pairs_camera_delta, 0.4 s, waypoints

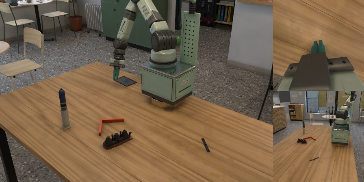R -140 -87 1970, -15 99 8, -98 -16 12, 6. Camera 883, -1 -89 -45

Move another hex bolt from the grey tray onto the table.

position x=-93 y=+41 z=-119 rotation rx=+15.7 ry=-7.2 rz=-4.2 grip=-6
